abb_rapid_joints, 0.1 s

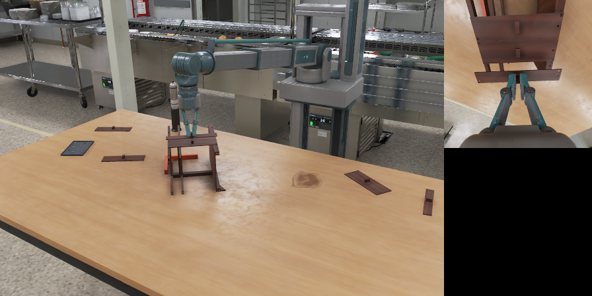R joints 1 99 274 276 1 -100 -40, 1045 -14 217, -1 1 -100, -63 77 1, 7. Torso joints 555. Base. Camera 2147 845 763, -76 -51 -40, -55 84 -3
MoveAbsJ [1.0,99.1,274.1,275.8,0.8,-99.6,-40.1], vmax, fine, tool0;
g_MoveTo 6.9;
Set_torso [555.0];
Set_base [0.0,0.0,0.0];

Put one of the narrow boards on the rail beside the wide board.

MoveAbsJ [0.7,98.5,272.5,274.2,0.5,-98.7,-39.9], vmax, fine, tool0;
g_MoveTo 0.0;
Set_base [0.0,0.2,0.0];
